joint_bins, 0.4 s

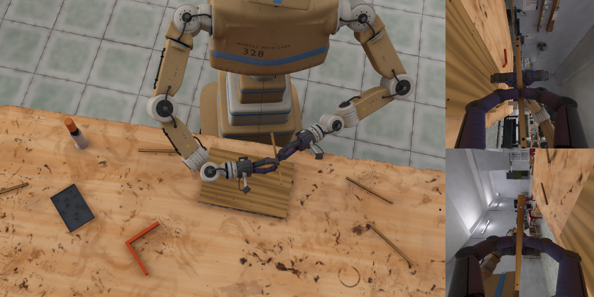R joints 71 24 -106 64 21 53 -100, 462 6 134, -8 100 0, -3 0 -100, 20, tips 0 -19 130, 0 18 130. L joints 45 39 -81 109 14 -2 -131, 438 -1 135, 50 -87 0, 0 0 100, 3, tips 0 11 130, 0 -9 130. Torso joints 408. Base. Camera 1025 -253 1742, -36 4 -93, 6 100 2

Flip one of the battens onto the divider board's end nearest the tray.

128 126 128 126 128 128 128 35 128 130 128 128 126 128 128 128 128 128 128 128 128 0 128 128 128 128 128 128 128 128 128 128
